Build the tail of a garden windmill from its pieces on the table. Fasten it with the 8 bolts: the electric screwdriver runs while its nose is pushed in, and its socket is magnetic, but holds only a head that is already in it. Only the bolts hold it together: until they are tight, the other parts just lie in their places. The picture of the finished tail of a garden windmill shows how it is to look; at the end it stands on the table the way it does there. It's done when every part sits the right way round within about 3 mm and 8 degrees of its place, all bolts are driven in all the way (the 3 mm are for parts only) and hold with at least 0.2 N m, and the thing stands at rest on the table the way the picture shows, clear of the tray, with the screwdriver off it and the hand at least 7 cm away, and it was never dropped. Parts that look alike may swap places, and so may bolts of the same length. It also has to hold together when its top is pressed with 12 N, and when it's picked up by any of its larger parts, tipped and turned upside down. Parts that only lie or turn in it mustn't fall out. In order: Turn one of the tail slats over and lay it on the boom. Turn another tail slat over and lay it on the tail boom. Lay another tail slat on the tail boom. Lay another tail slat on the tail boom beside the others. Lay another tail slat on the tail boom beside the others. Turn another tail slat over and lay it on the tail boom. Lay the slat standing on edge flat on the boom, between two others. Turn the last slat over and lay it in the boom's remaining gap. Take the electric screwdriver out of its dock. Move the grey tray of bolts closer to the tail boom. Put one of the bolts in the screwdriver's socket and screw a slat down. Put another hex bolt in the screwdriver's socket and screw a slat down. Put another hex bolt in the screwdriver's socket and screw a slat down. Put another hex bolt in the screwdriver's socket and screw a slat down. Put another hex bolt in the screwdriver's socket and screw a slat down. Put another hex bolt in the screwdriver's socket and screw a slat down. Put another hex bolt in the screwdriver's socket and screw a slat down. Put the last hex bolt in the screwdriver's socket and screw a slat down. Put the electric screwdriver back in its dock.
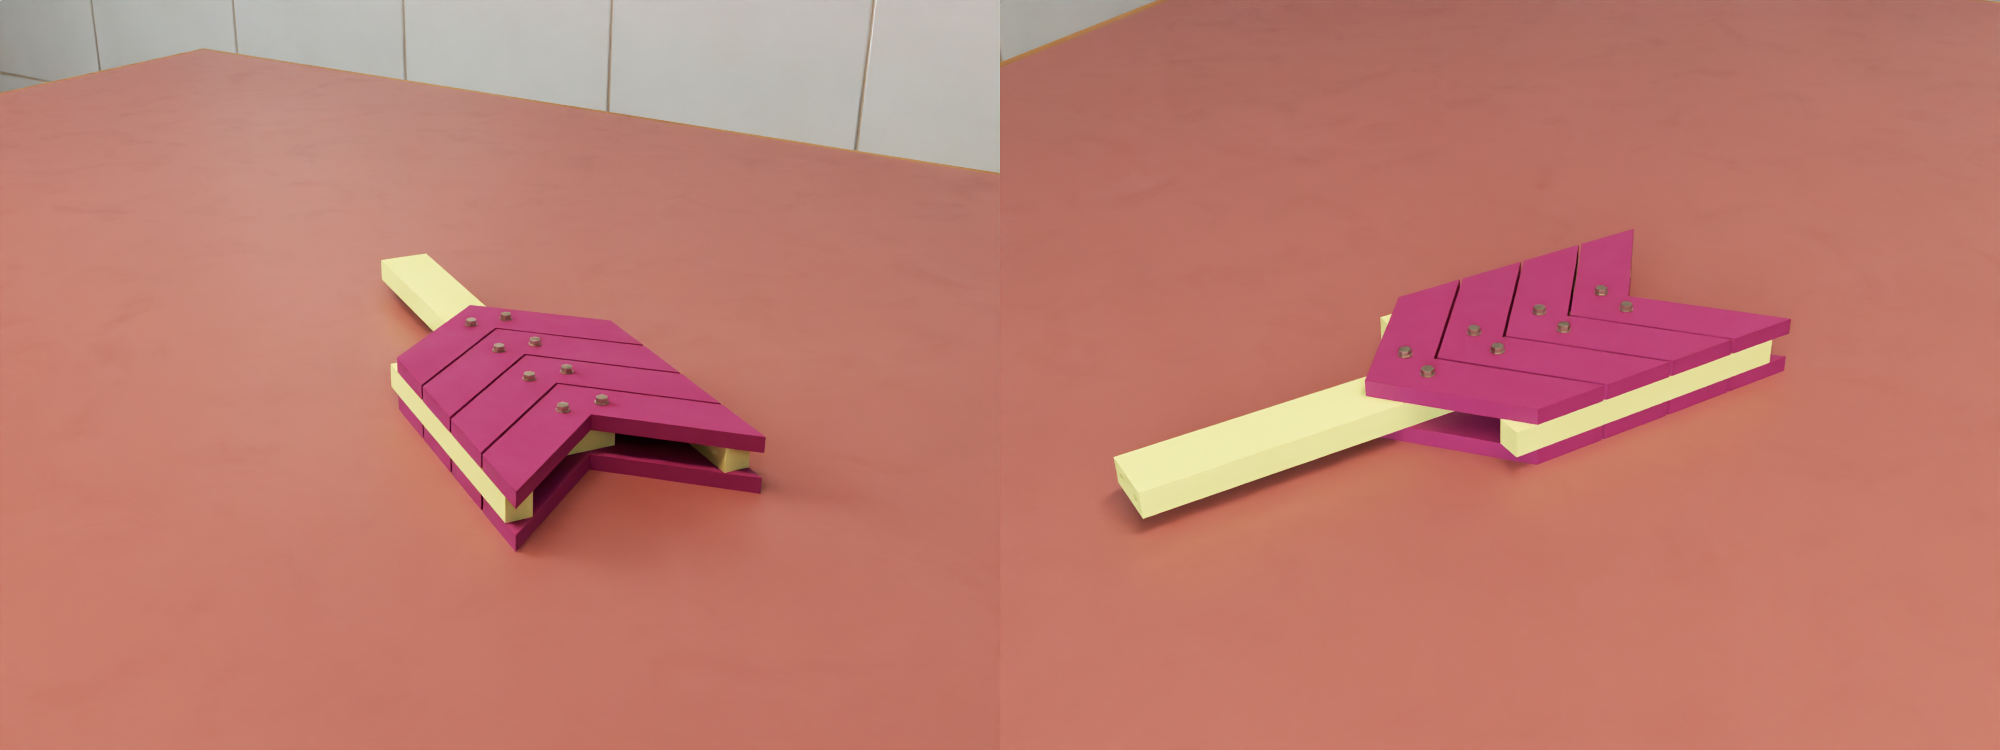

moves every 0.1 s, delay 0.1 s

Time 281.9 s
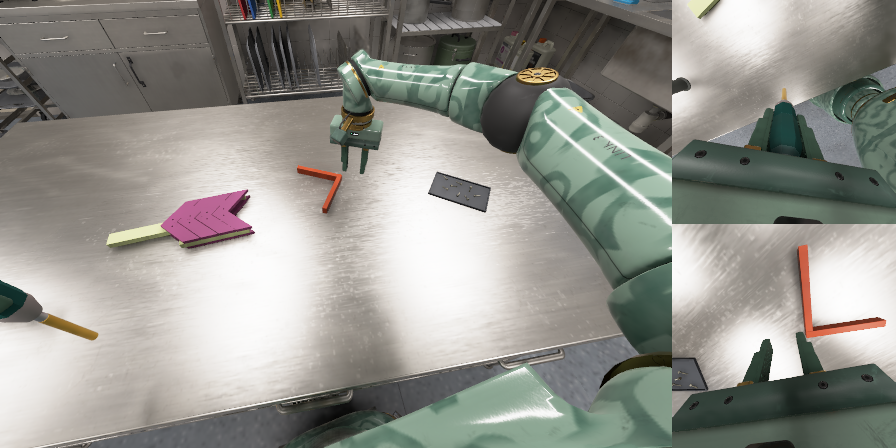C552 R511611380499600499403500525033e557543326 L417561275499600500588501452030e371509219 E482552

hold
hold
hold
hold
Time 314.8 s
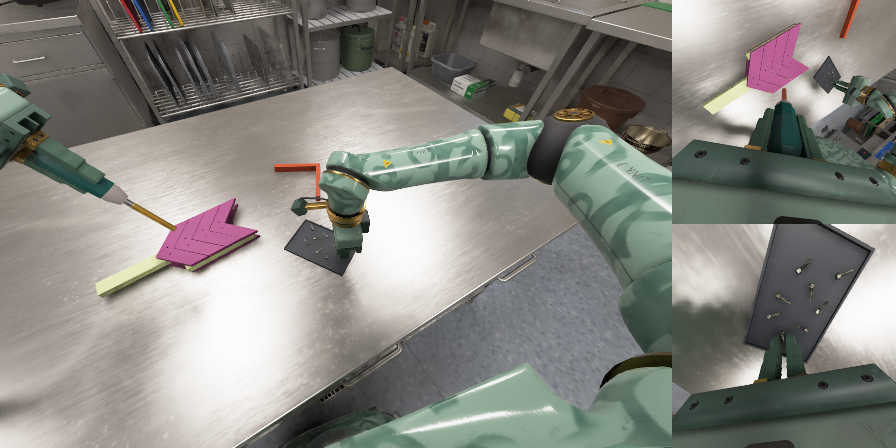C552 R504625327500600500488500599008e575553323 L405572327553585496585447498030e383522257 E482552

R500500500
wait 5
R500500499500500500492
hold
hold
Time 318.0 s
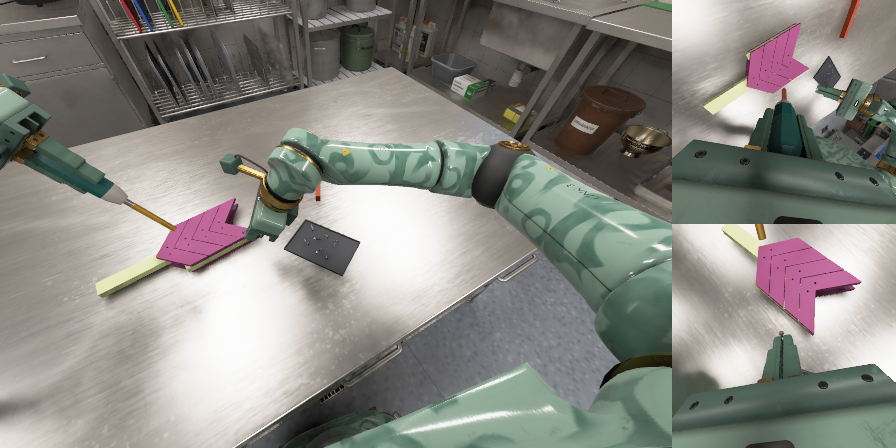C552 R455606326441581502501499600002e559566321 L405572327553585496585447498030e383522257 E482552

R452493501500502522500
R458497500499502518500
R468503499500501512500
R477508500501501506500
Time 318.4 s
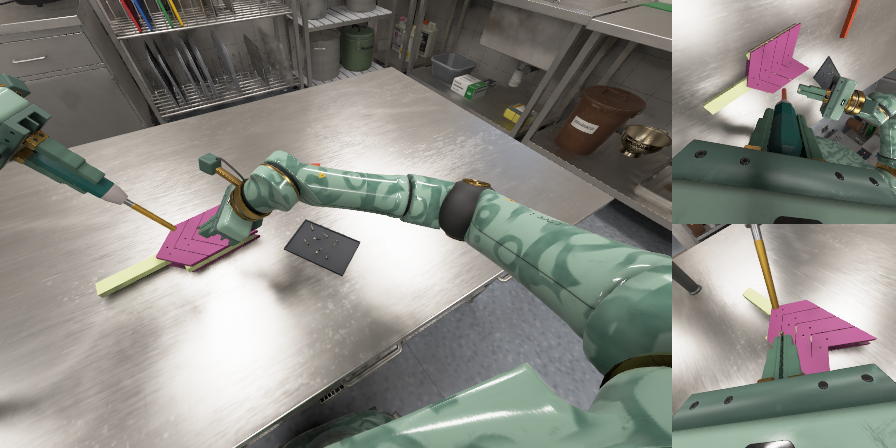C552 R433604327419559502503501600002e549578315 L405572327553585496585447498030e383522257 E482552

R485509500
R492507500500500501500
R496504500
R499501500
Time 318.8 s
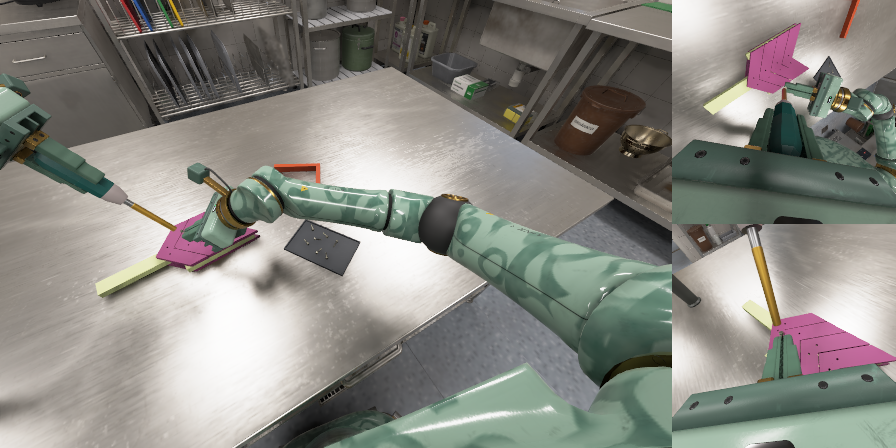C552 R426607327416554503504501600002e543581312 L405572327553585496585447498030e383522257 E482552

R500500499
hold
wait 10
R501499499501500500508
R500498499
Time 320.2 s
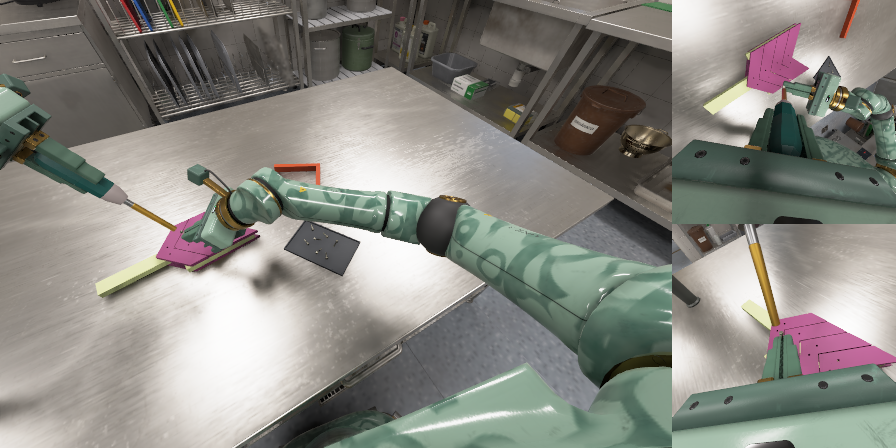C552 R425608327416554503504501600002e543581312 L405572327553585496585447498030e383522257 E482552

R499497498500500500500
R498495497
R498493497
R498493498500500500508
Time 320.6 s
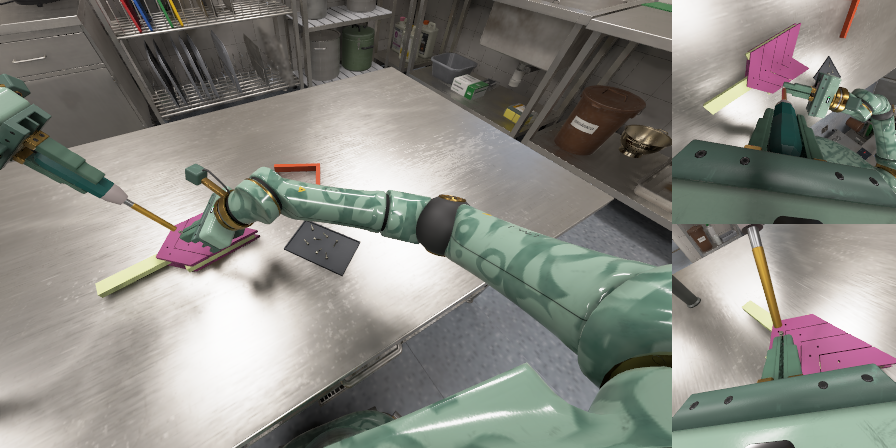C552 R425607326416554503504500600002e542581312 L405572327553585496585447498030e383522257 E482552

R498494499
R498494499
R497493499
R496492499
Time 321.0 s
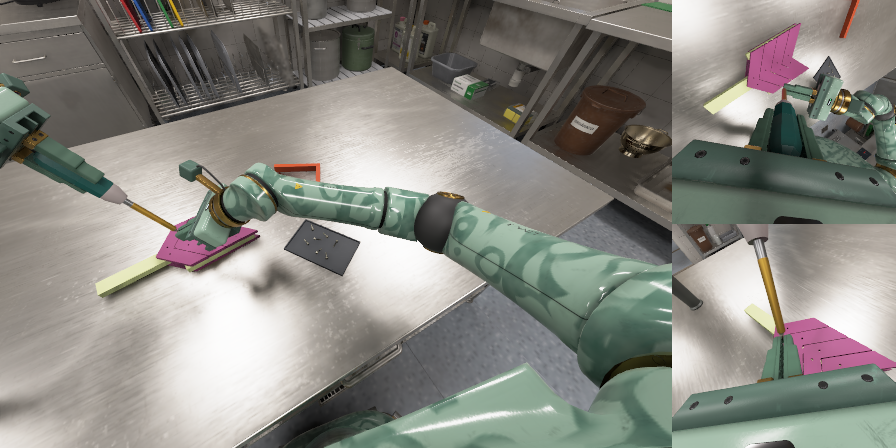C552 R424605326416555503504500600002e541579313 L405572327553585496585447498030e383522257 E482552

R496493499
R497493499
R498495499
R499498499
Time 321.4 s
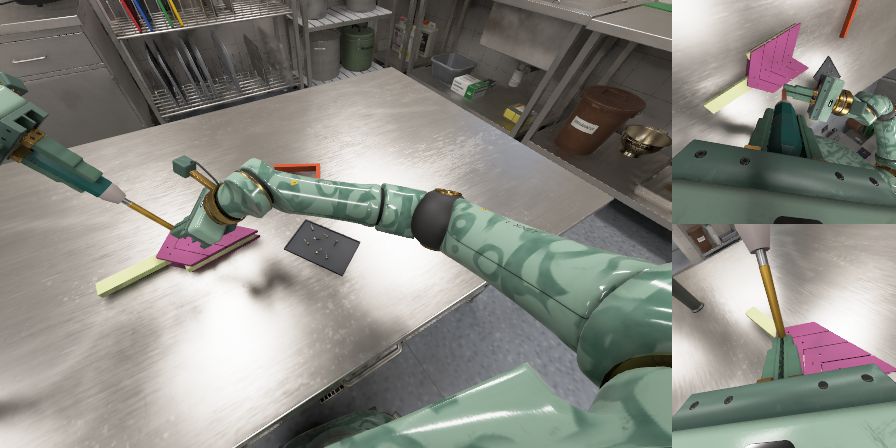C552 R423603326417555503504500600002e540578313 L404572327553585496585447498030e383521257 E482552

R501500499
R502501499
R502501499
R501501499
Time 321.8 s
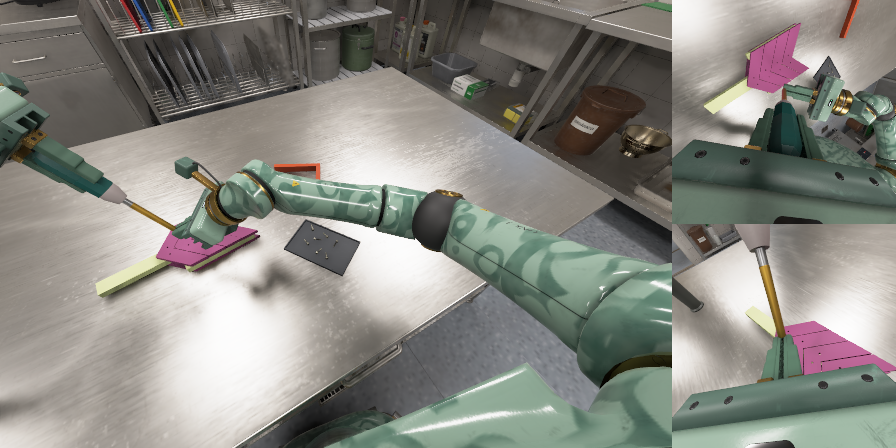C552 R423604326416555503504500600002e541579313 L405572327553585496585447498030e383522257 E482552

R501501499
hold
hold
hold
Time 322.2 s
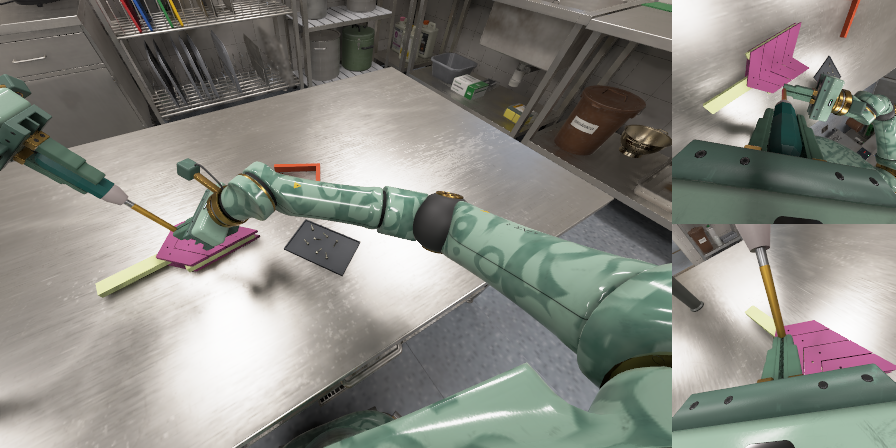C552 R423604326416554503504500600002e541579313 L405573327553585496585447498030e383522257 E482552

hold
R501500499500500500514
R501500499500500500507
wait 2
R502500500
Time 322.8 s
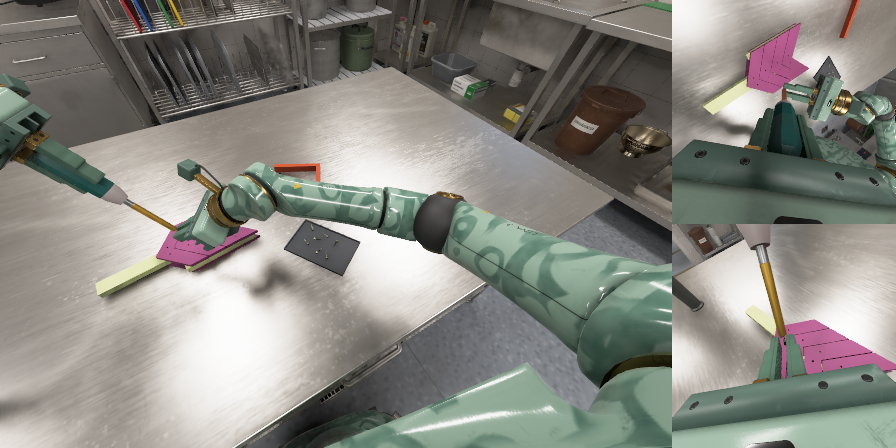C552 R423604326416554503504500600009e541580313 L405572327553585496585447498030e383522257 E482552

R504500500
R507500499 L501498499500500501500
R505502499 L502499499500500505500
R499506500500500501500 L503500499501500510500
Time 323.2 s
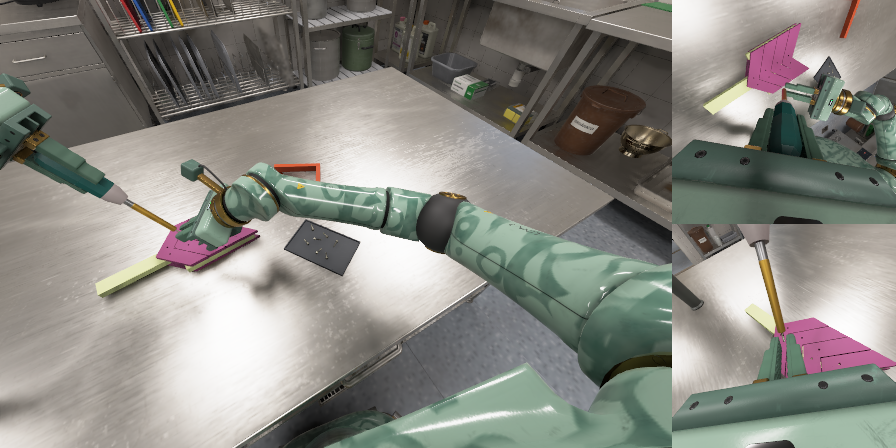C552 R425605326416554503504500600009e543580313 L405572327552585496585448498030e383521257 E482552

R492512501 L504500500501500515500
R487517501500500501500 L505500500501500518500
R485519501 L506500500501500520500
R486517501 L506499500501500521500
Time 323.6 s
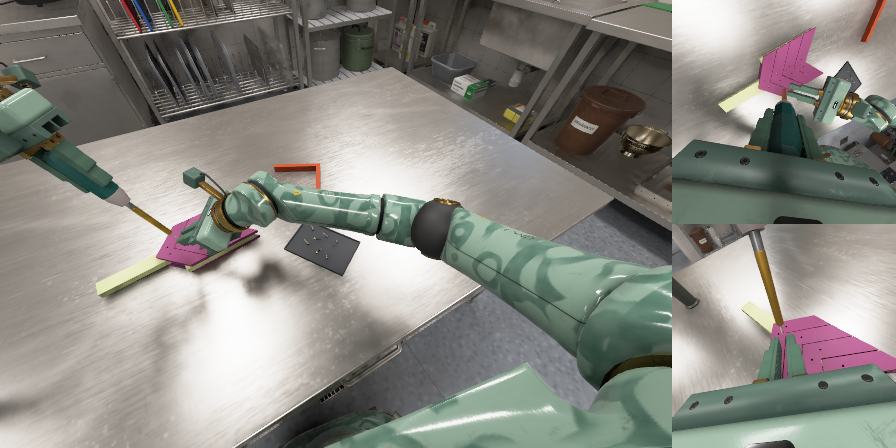C552 R422610326415553503503501600009e540582311 L406573327532595498595468497029e384516256 E482552

R490514500 L506501500501500519500
R495510500 L505503499501500515500
R498507500 L503506499501500509500
R499504500 L502508499500500504500
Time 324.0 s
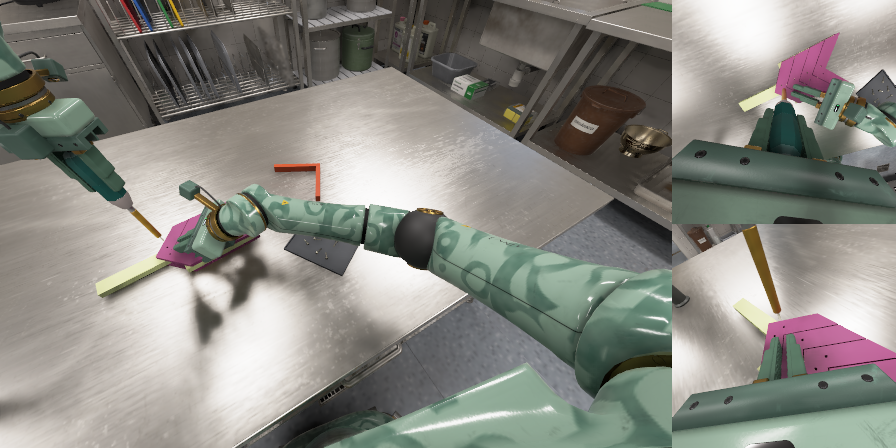C552 R417617327415553503503501600009e534583308 L409575327504600499600496497030e388510258 E482552

R500504500 L501509499
R501504500500500500500 L501506500
L501503500
hold
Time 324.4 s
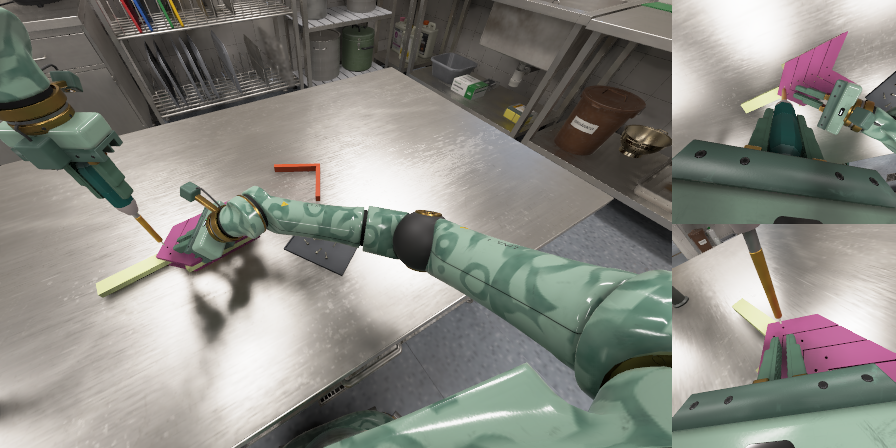C552 R417617327414552503503500600009e534584307 L409579327500600499600500497030e389511259 E482552

hold
hold
hold
hold
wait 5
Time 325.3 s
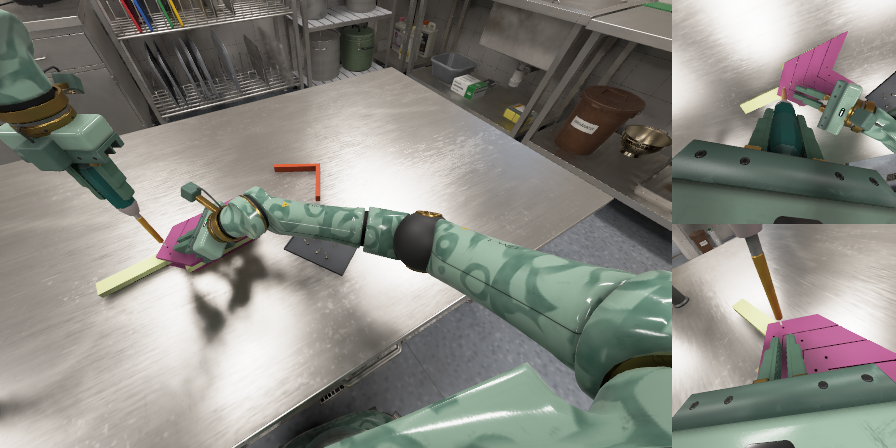C552 R417617327414551503503500600009e534584307 L409579327500600499600500497030e389511259 E482552

hold
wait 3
L500501500
L500503501
L500504501
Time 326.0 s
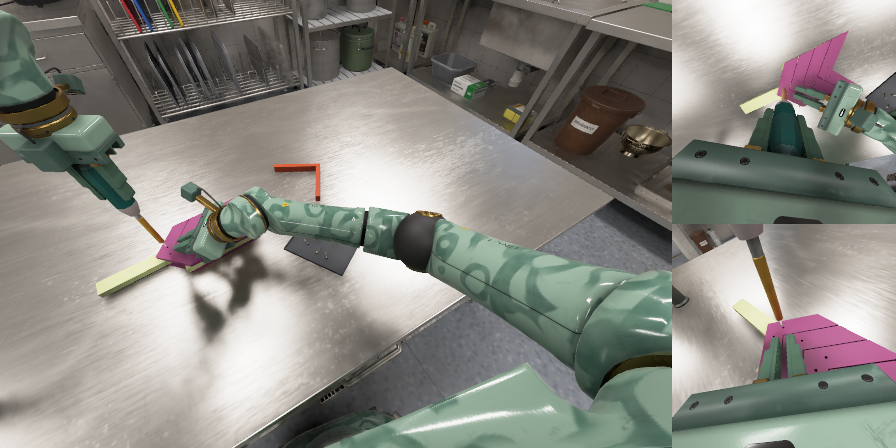C552 R417617327414551503503500600009e534584307 L409580327500600499600500497030e389511259 E482552

L500503500
L500502499
L500501499
L500501500
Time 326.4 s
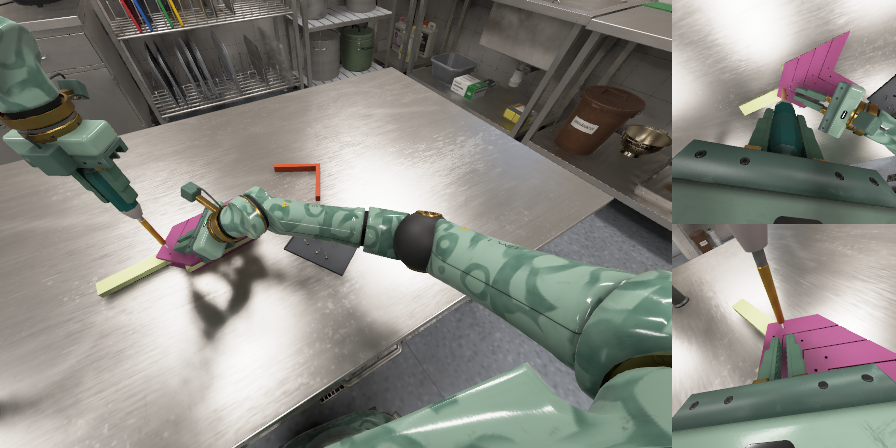C552 R417617327414551503503500600009e534584307 L409581327500600499600500497030e389512260 E482552

L500501500
hold
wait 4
L500500499
L500502499
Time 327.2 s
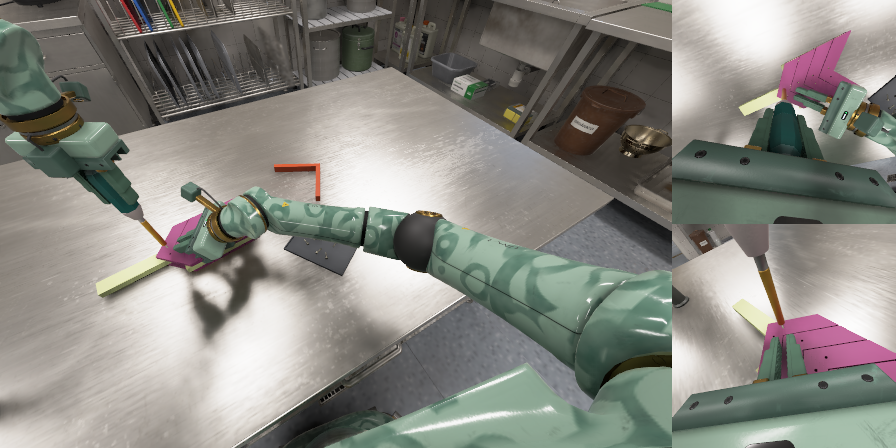C552 R417617327414551503503500600009e534584307 L409582327500600499600500497030e388513260 E482552

L500504500
L500504500
L500504500500500501500
L500505500
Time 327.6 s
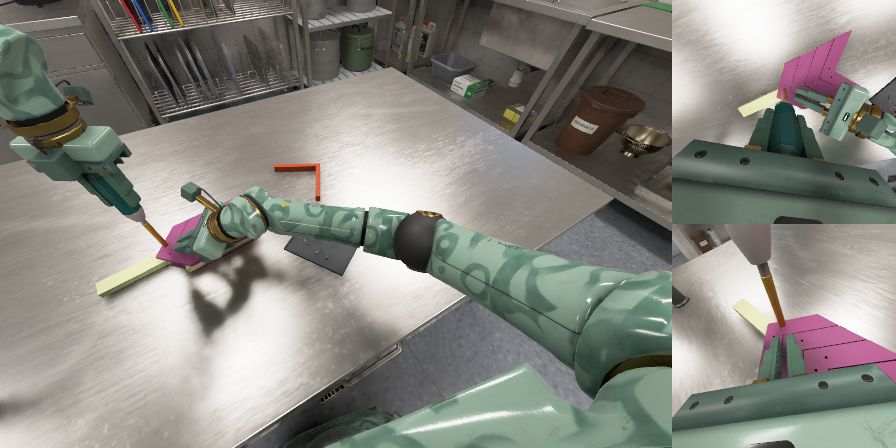C552 R417617327414551503503500600009e534584307 L409583327500600500600500497030e388514260 E482552

hold
L499504500
hold
hold
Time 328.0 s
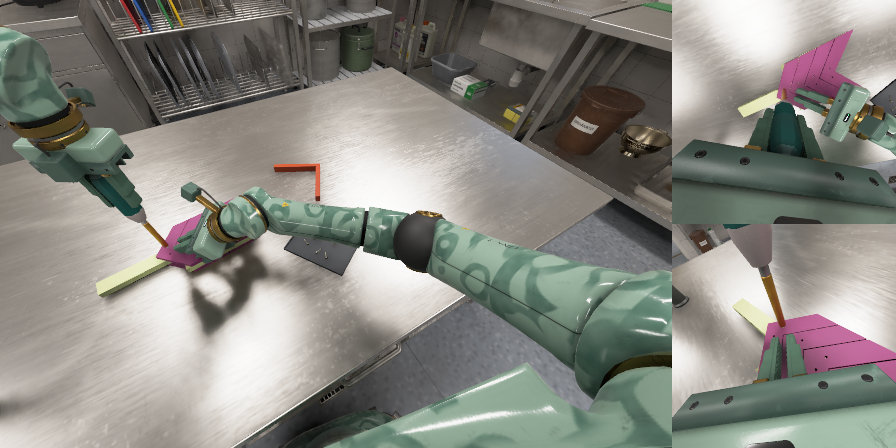C551 R417617327414551503503500600009e534584307 L409584327500600499600500497030e388514260 E482552

L499504499
hold
L499504500
hold
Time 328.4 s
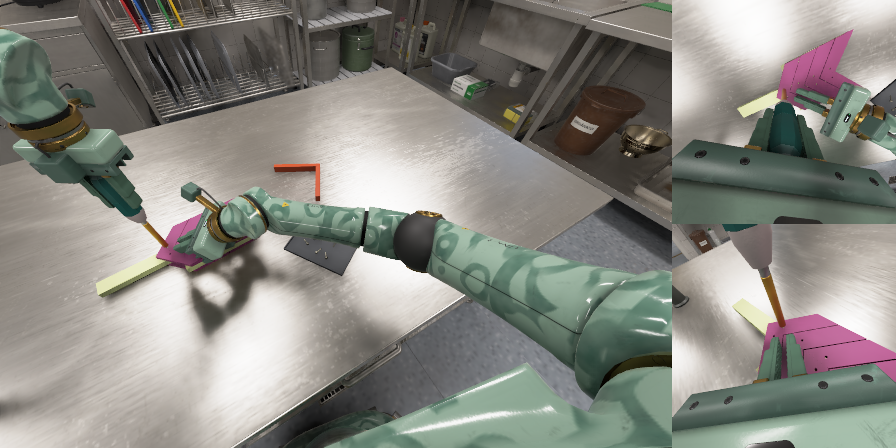C551 R417617327414551503503500600009e534584307 L409584327500600500600500497030e388514260 E482552

hold
hold
L499504500
hold
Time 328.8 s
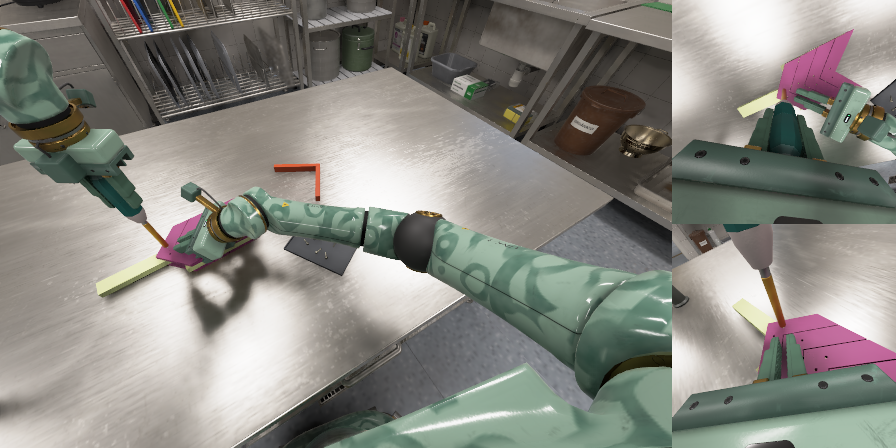C551 R417617327414551503503500600009e534584307 L409584327500600500600500497030e388514260 E482552

L499504500
hold
L499505499
hold
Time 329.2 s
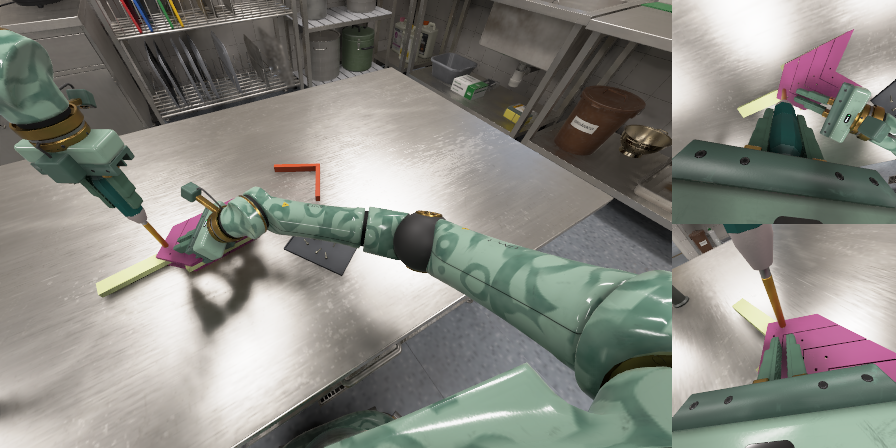C551 R417617327414551503503500600009e534584307 L409585327500600500600500497030e388514261 E482552

L499504500
hold
hold
hold
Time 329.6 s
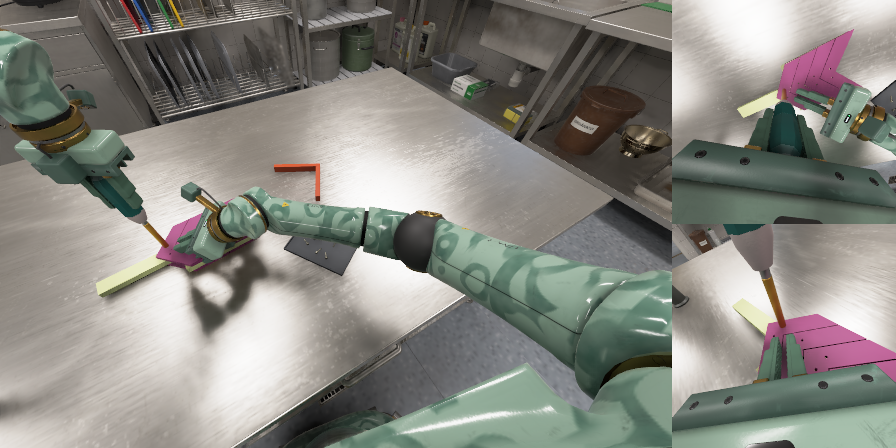C551 R417617327414551503503500600009e534584307 L409585327500600500600500497030e388514261 E482552

L499505500
hold
hold
hold
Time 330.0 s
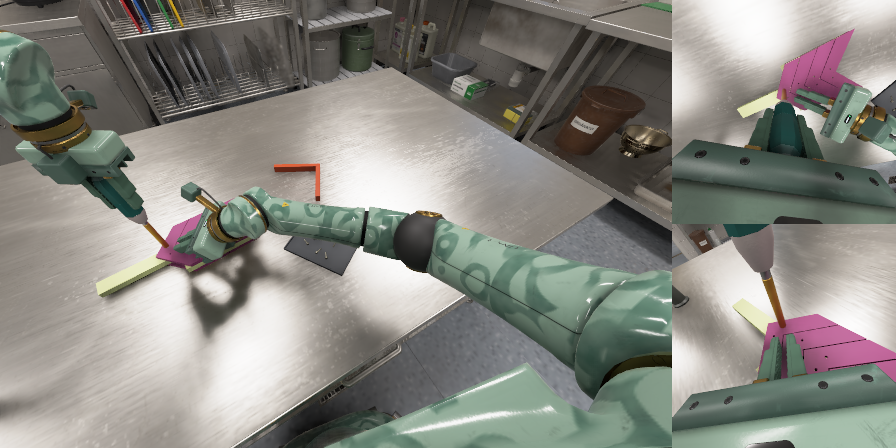C551 R417617327414551503503500600009e534584307 L409585327500600500600500497030e388514261 E482552

hold
hold
hold
L499505499
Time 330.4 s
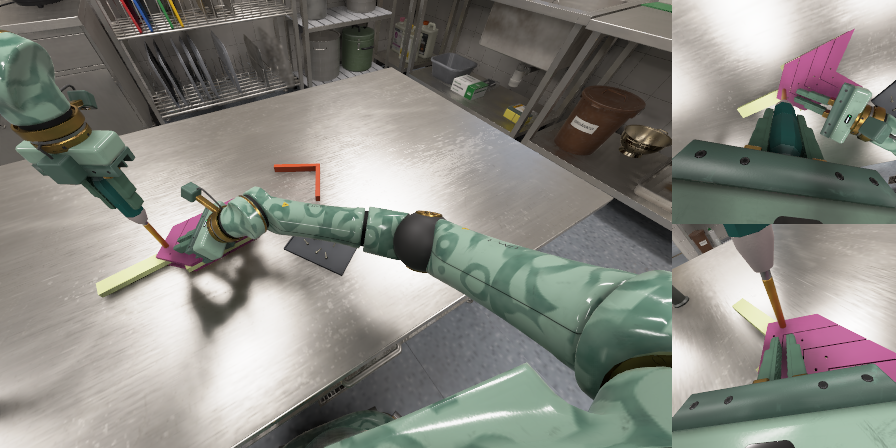C551 R417617327414551503503500600009e534584307 L409585327500600500600500497030e388514261 E482552

hold
L499504500
hold
L499505500
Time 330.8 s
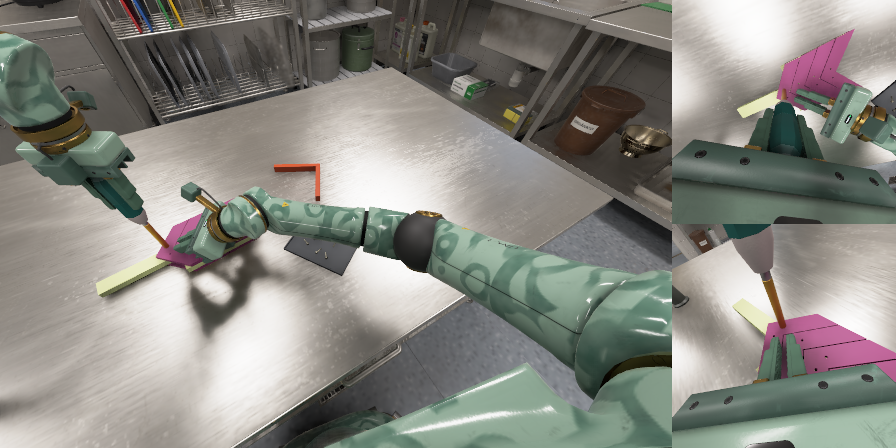C551 R417617327414551503503500600009e534584307 L409585327500600500600500497030e388514260 E482552

hold
hold
hold
hold
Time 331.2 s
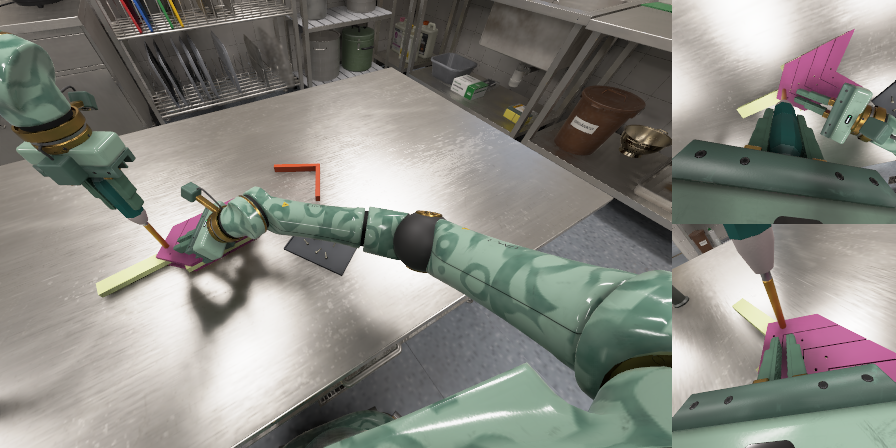C551 R417617327414551503503500600009e534584307 L409585327500600500600500497030e388515261 E482552

L499505500
hold
hold
hold
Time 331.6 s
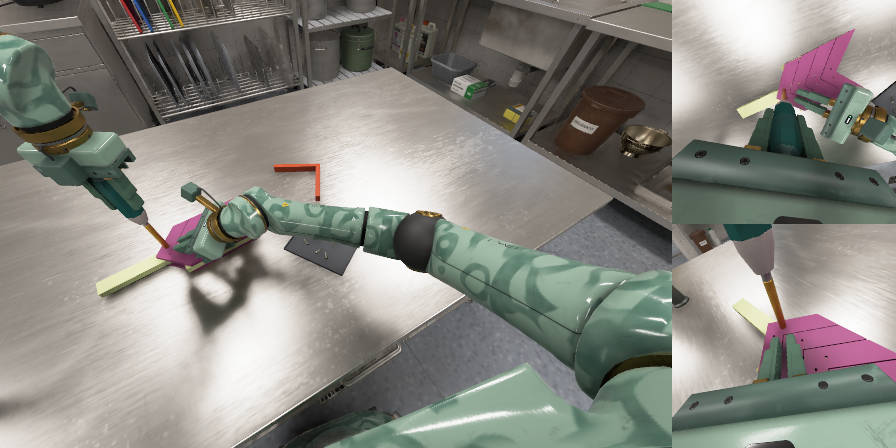C551 R417617327414551503503500600009e534584307 L409586327500600500600500497030e388515261 E482552

hold
L499505500
hold
hold
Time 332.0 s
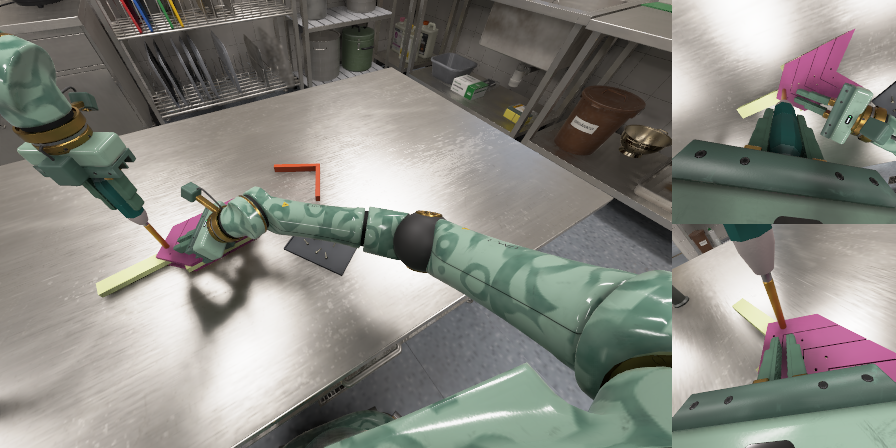C551 R417617327414552503503500600009e534584307 L409586327500600500600500497030e388515261 E482552

hold
hold
L499505500500501500500
hold
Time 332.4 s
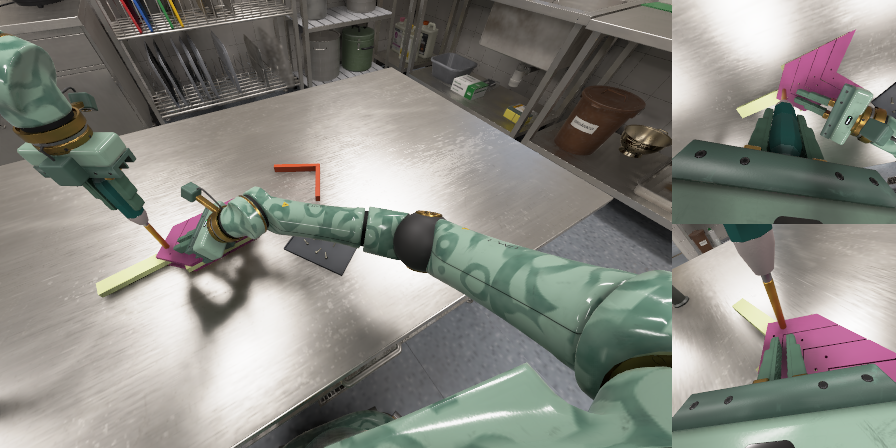C551 R417617327414552503503500600009e534584307 L409586327500600500600500498030e388515261 E482552

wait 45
L499503500
L499501500
L500498500
L500495500
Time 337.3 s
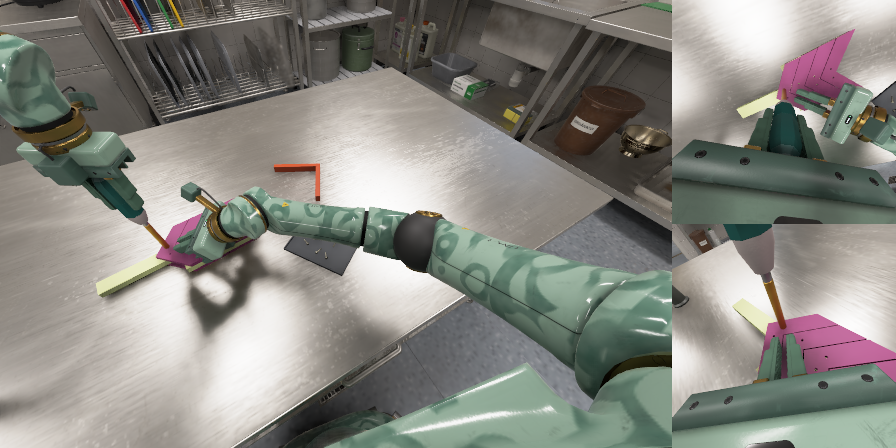C551 R417617327414551503503500600009e534584307 L409585327500600500600500497030e388515261 E482552

L500491499
R502503500 L500484499
R504500500 L500481499500500499500
R508495500 L499483499500500495500
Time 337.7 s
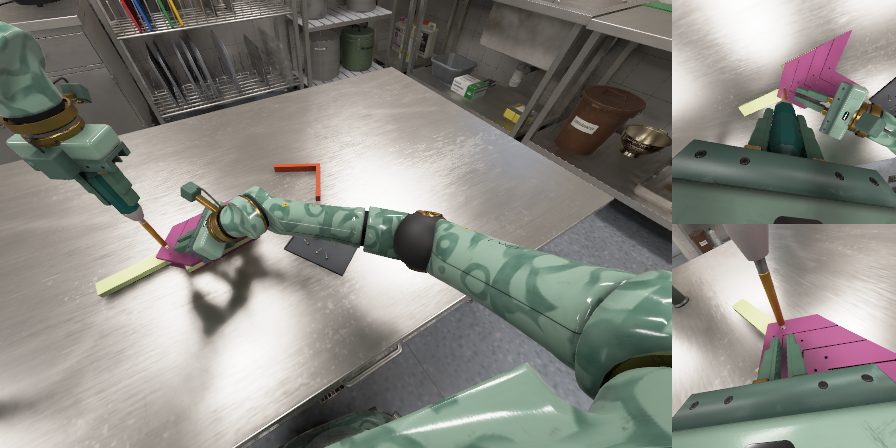C552 R417617327414552503503500600009e534584307 L409582327500600500600500497030e388512259 E482552

R513488500 L498485498500500491500
R521483500499501499500 L497488496500500487500
R531482499497502497500 L497492495499500484500
R538485499492506494500 L497496494499500482500
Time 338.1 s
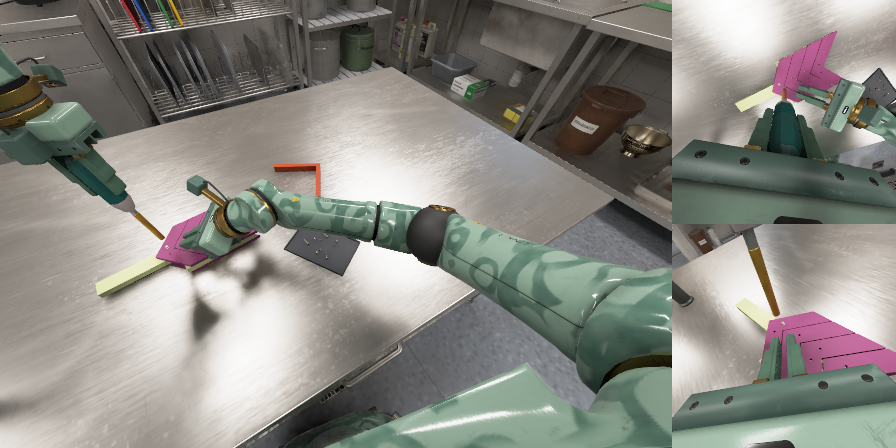C552 R423612327415553503504501600009e541583310 L408575326513599499599487497030e386513256 E482552

R543489501485511490500 L497497494499500482500
R546493501479517486500 L497496494500500483500
R548498501474524481500 L497496494500500484500
R548502502471529479500 L497496495499500486500
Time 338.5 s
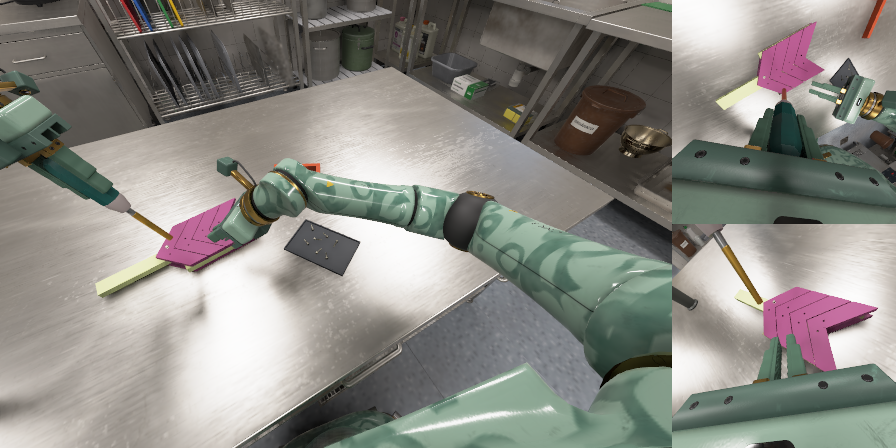C552 R441607327424565504522519596009e555580314 L407574324539592498592461497030e381518253 E482552

R545502503473531479500 L498498497499500491500
R543502502477533479500 L500499499500500496500
R543503502479535479500
R542504502481537480500
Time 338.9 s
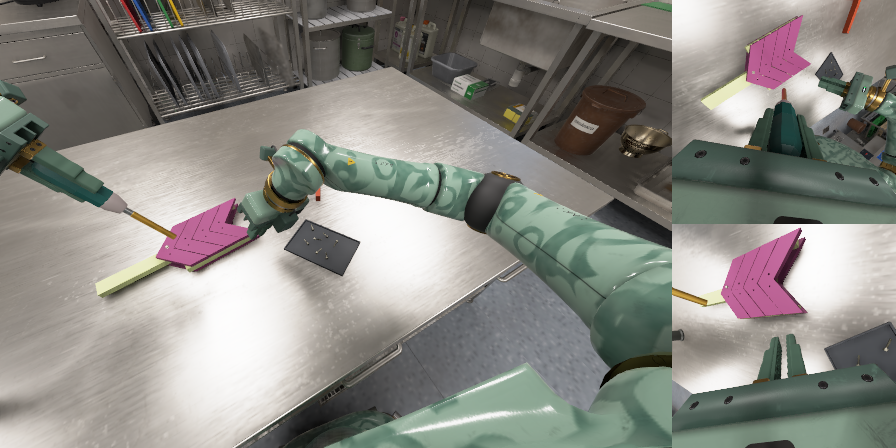C552 R461608328449586504569538561009e560573318 L406573323552585497585448498030e379522252 E482552

R539505502484539480500 L500499499
R537506501487540481500
R537508501490541482500e505485505 L500499499500500499500
R536510502493538485500e507482506
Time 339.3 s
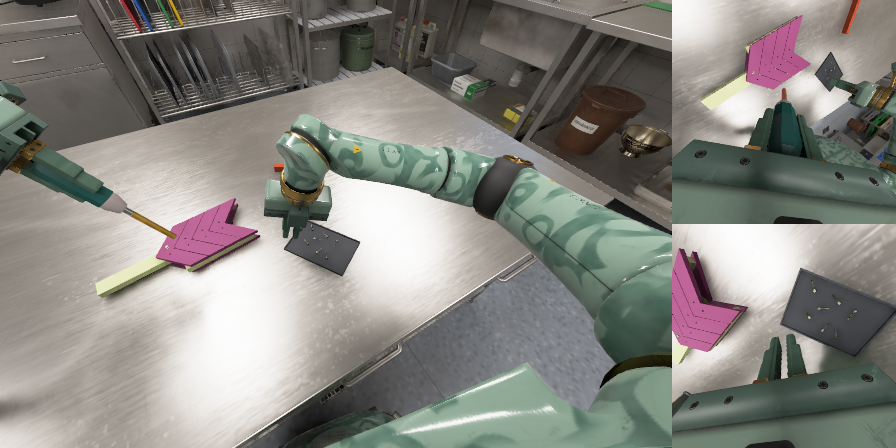C552 R479611329478597502597522502009e562568320 L406573323552585497585448498030e379522252 E482552

R534512502496534487500
R529513501497525490500
R523514500498514494500
R517512500500507496500
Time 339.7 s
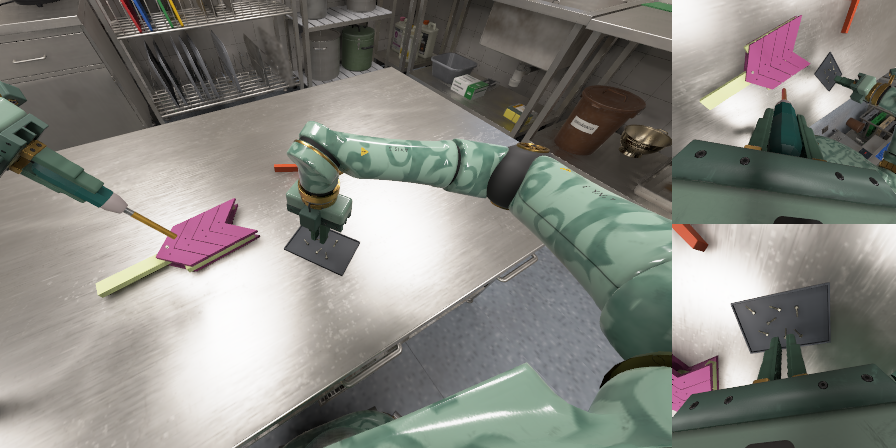C552 R493616330497600501589503454009e567565321 L406573323553585497585447498030e379522252 E482552

R511508499
R506505500
hold
hold
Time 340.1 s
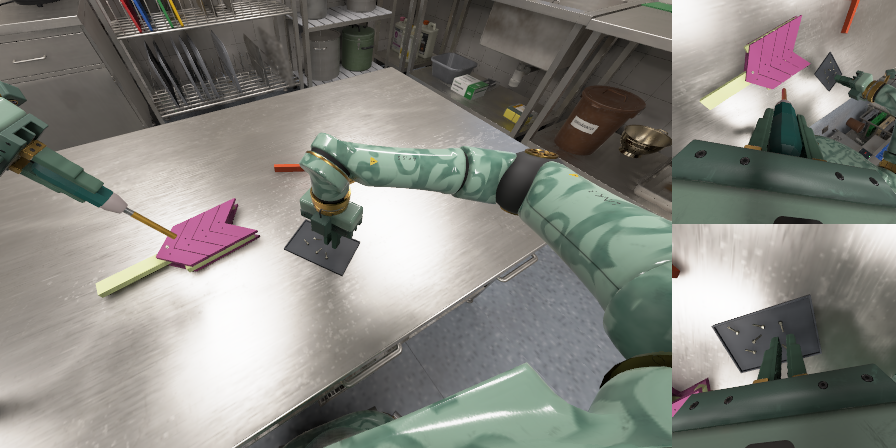C552 R498620330501600500586500448009e570566320 L406573323553585497585447498030e379522252 E482552

R500499499
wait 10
R501501500500501500500
R501503501
R501506502500501500500
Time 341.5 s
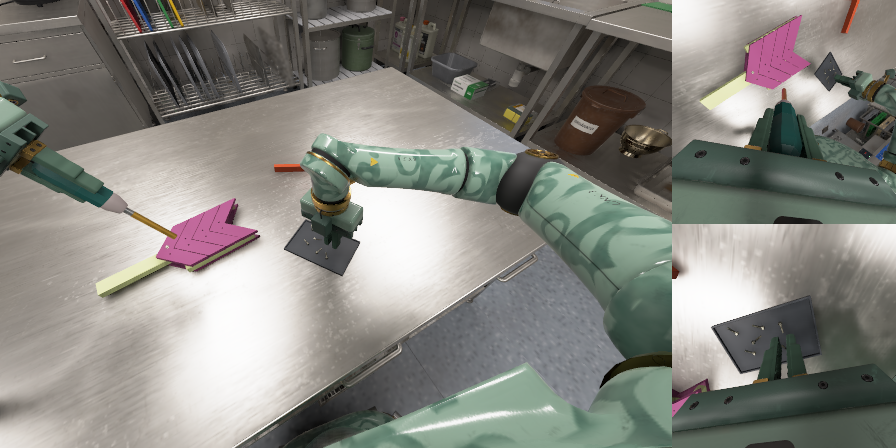C552 R498621330501600500585500448009e570567320 L406573323553585497585447498030e379522252 E482552

R502509503500502500500e501500500
R502510502
R501508501e501498501
R500505499
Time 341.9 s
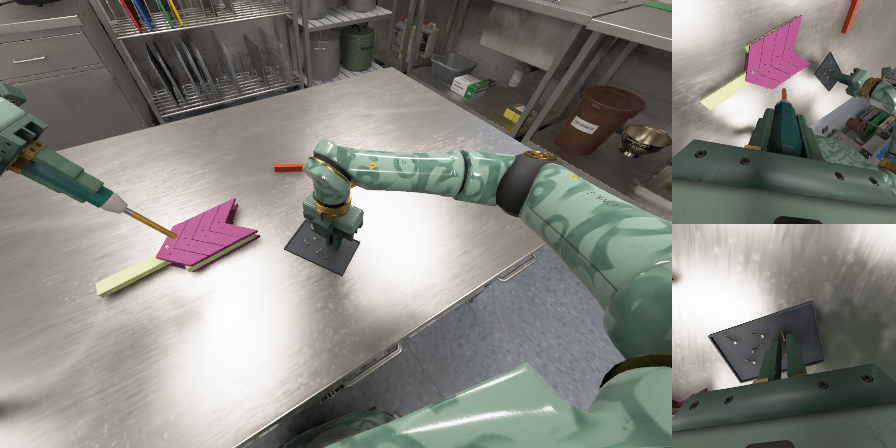C552 R499624332501600500584499446009e570567320 L406573323553585497585447498030e379522252 E482552

R500502499
hold
R500500500500501501491
hold
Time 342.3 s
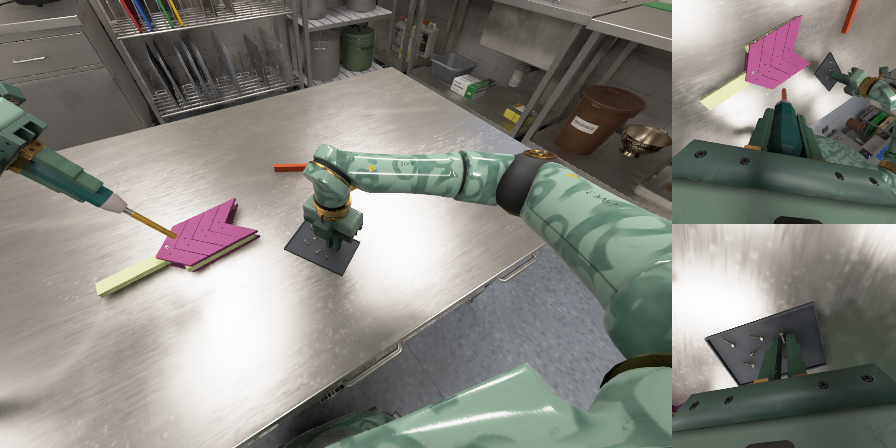C552 R499626331501600500584500446009e570567320 L406573323553585497585447498030e379522252 E482552

R500501500500500500500
hold
hold
hold
